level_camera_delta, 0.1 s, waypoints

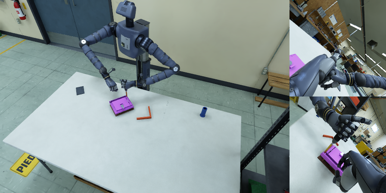R -284 1183 1235, 14 97 -18, 64 -23 -73, 2, tips 17 35 106, 18 60 108, 6 43 74, -10 41 66, -22 39 60. L -228 1053 1242, -87 -8 48, 48 6 88, 0, tips 65 -95 80, 22 -32 65, 5 -29 62, -11 -28 62, -28 -38 71. Base. Camera 2042, 0 71 70, 100 0 0

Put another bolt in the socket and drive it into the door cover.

R500500500500500500501t500501499i500500500m500500500r500500500l500500498 L501500498500500500500t498499500i500497497m501496496r500498496l500500499 B500500500
